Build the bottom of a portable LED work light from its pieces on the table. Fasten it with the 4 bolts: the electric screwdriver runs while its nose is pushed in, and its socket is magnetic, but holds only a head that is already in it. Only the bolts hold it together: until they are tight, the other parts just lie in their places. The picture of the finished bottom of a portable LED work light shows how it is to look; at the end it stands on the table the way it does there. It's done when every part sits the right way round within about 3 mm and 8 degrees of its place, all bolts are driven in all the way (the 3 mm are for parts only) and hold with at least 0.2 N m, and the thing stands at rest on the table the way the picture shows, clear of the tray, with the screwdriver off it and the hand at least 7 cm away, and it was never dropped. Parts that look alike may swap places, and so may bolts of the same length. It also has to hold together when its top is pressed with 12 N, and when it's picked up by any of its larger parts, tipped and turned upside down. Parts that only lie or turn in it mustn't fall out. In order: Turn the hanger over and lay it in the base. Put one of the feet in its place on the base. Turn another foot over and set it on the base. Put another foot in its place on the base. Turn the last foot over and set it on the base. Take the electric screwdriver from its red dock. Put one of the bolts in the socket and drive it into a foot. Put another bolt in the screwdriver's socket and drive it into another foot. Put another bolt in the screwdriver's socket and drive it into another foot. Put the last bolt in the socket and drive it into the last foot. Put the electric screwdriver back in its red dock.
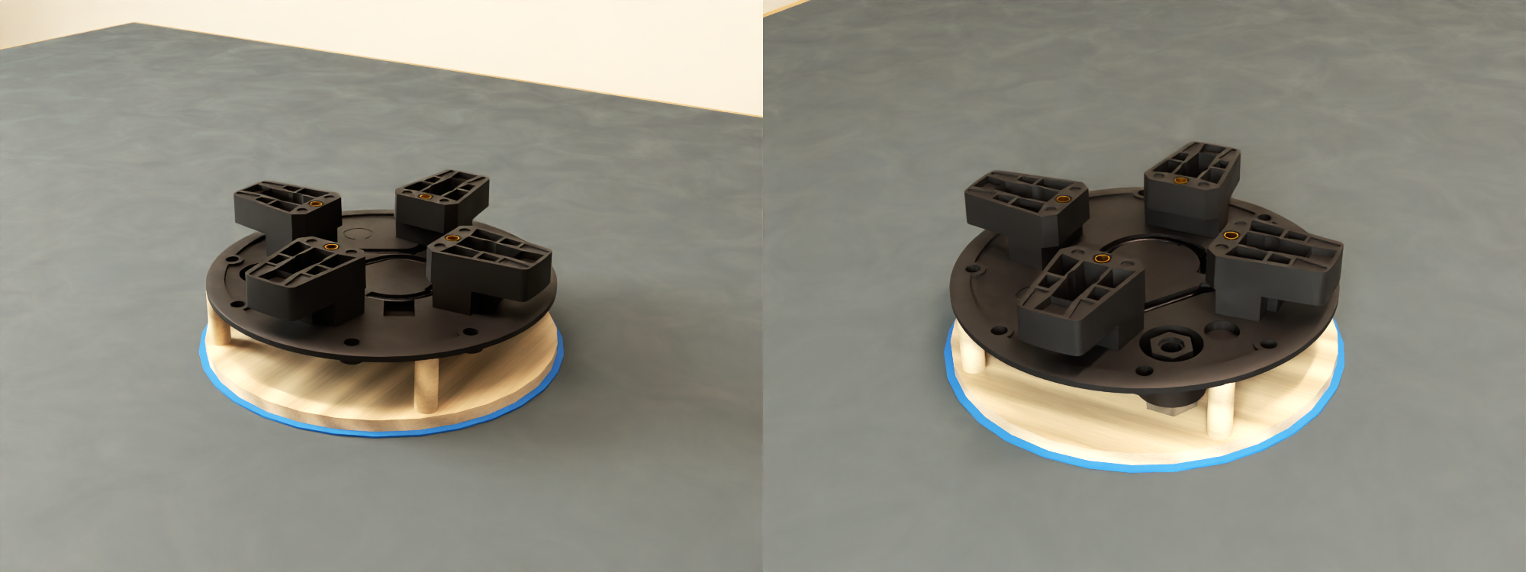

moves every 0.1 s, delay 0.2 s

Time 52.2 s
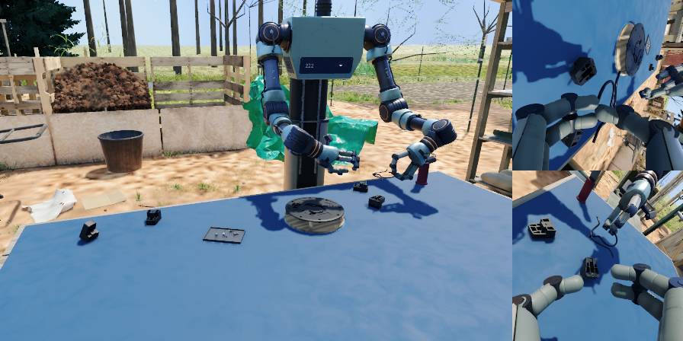C519 R587595544588545514541441430029t500476630i512522630m488522630e520559614 L621605552421559482444419481000t500507629i512493630m488493630e651560641

R497495507515510488500 L473493508519485522500
R495495506515510488500 L473493509520486522500
R494495506515510488500 L474493509520487522500
R492494504515510489500 L474493508520489522500
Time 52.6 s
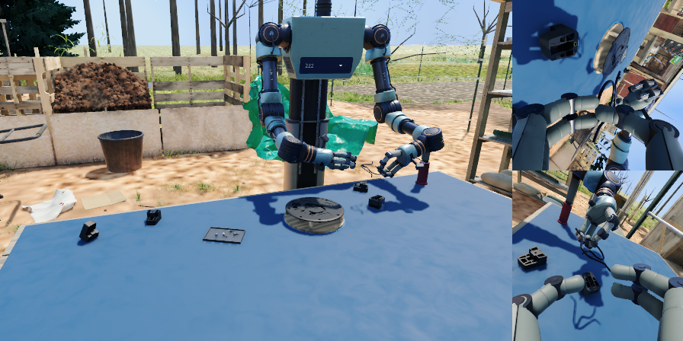C519 R586593546596526508519453414028t500477630i512522630m488522630e516561619 L609602555411539474478417449000t500507629i512493630m488493630e647562647

R492494503515510489500 L474493508520490522500
R491496503515509489500 L474492508521491523500
R490496502515508489500 L475492507521491523500
R491497502513507491500 L477493507519493521500
